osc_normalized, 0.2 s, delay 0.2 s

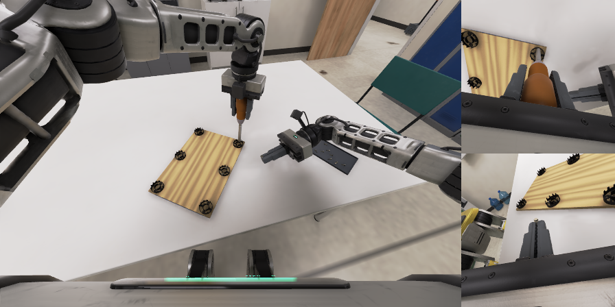R 399 -110 69, -33 89 -31, 91 22 -35, 2. L 523 -35 146, -1 1 -100, -39 -92 0, 37. Base. Head 0 52. Camera 115 0 458, 62 0 -79, 0 -100 0

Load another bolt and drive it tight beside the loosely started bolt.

[-0.011, 0.037, -0.012, 0.083, -0.105, 0.021, 1.00, 0.000, 0.000, 0.000, 0.000, 0.000, 0.000, 0.51, 0.000, 0.000, 0.000, 0.000, 0.000]
